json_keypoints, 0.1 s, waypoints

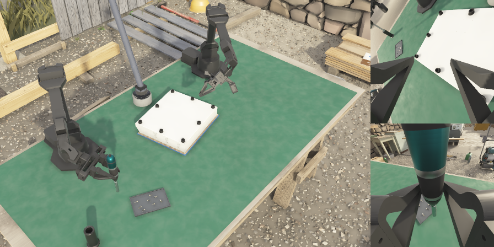R 457 -519 223, 87 36 -33, 39 -92 0, 31. L 357 69 193, -22 -75 -62, -58 61 -54, 60. Camera 1256 -977 1271, -51 53 -67, 73 69 -1
{"right": {"points": [352.5, -562.3, 262.5, 447.1, -495.2, 222.5, 466.8, -542.2, 222.7]}, "left": {"points": [383.4, 158.7, 268.1, 334.2, 93.1, 171.9, 380.5, 44.0, 214.9]}}

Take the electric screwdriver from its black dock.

{"right": {"points": [349.2, -544.3, 262.8, 441.4, -474.7, 222.8, 461.4, -516.8, 223.0]}, "left": {"points": [379.3, 167.6, 270.5, 327.5, 94.2, 181.5, 381.7, 51.2, 221.2]}}
